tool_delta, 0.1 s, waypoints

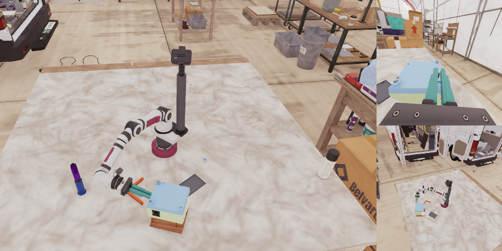R -148 1047 791, 94 16 -30, -30 0 -95, 6. Camera 1292, 2 63 78, 100 -3 0

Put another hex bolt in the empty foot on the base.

R495502503500499501494
